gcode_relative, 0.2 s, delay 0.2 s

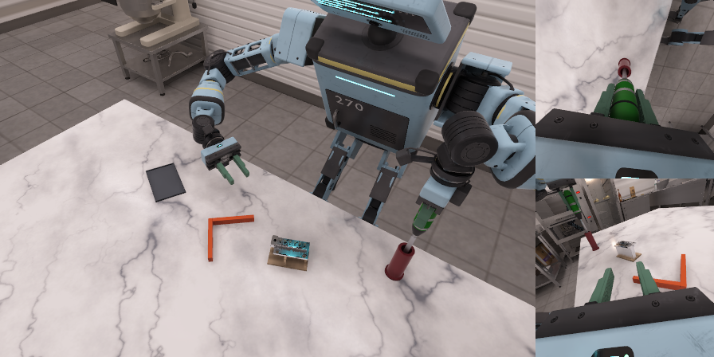R 476 -202 112, 33 93 -17, 94 -34 -4, 40. L 430 275 237, 0 -1 -100, -100 7 0, 35. Base. Camera 990 261 798, -58 -40 -71, -58 81 1

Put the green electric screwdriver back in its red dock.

T2 G91 G1 X1.0 Y1.3 Z-24.3 A0.0 B0.0 C0.0 S0.1
